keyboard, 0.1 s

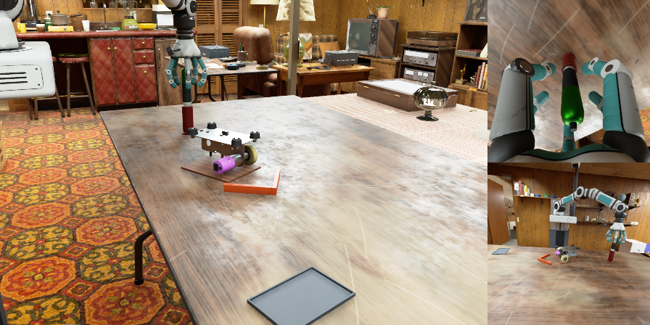R -199 254 1494, 0 100 0, -22 0 97, 76, tips 0 -46 146, 44 -14 147, 27 37 146, -27 38 147, -44 -14 147. Base. Camera 437, 0 35 94, 100 0 0

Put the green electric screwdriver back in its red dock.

> r4 x1
